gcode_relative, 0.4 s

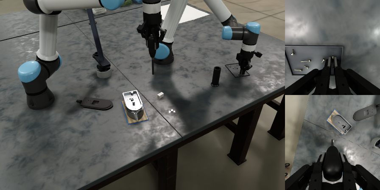R 435 115 364, -1 -1 -100, -91 -42 1, 35. L 491 722 28, 0 0 -100, 95 -33 0, 6. Camera 1306 -400 865, -70 36 -62, 49 87 -5

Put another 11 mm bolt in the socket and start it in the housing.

T1 G91 G1 X0.0 Y0.0 Z0.0 A0.0 B0.0 C0.0 S0.0
T2 G91 G1 X-0.1 Y0.3 Z-0.3 A0.0 B0.0 C0.0 S1.1
